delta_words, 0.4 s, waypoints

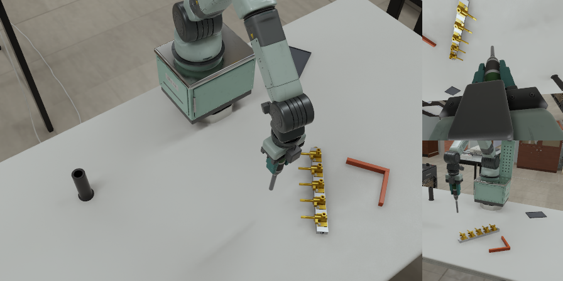R 166 1010 712, -2 99 11, -81 5 -59, 32. Camera 1276, 0 79 61, 100 0 0

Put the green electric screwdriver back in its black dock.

R left 149 up 24 away 15 tipaway 3 ccw 1 tipright 3 close 10
